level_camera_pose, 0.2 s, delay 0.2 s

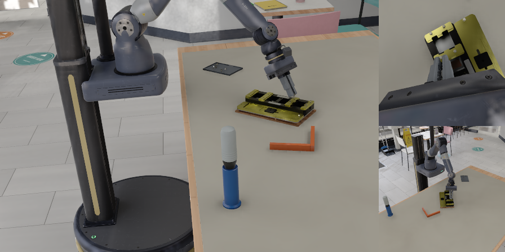R 301 699 1618, 35 87 -35, -74 2 -68, 6. Base. Camera 763, -4 44 90, 100 8 0
R575675654535587465426502432006 B500500500

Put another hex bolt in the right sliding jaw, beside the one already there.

R575675654535587465426502432000
